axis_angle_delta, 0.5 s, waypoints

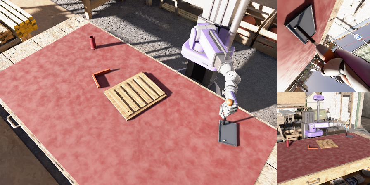R 646 424 148, 94 -27 -19, 26 96 -12, 0, tips 36 65 102, 19 31 73, 6 29 74, -8 26 68, -20 27 68. Base. Camera 1391 502 1092, -48 -41 -77, -64 77 0

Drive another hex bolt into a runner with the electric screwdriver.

position: -1.7 -1.1 0.0; rotation: 0.02 -0.03 -1.00 3.0; thumb: -0.2 0.2 -0.1; index: 0.1 0.0 -0.8; middle: 0.0 0.0 -0.2; ring: -0.1 0.2 -1.4; little: 0.3 0.1 -1.5
base: 0.0 0.0 0.0
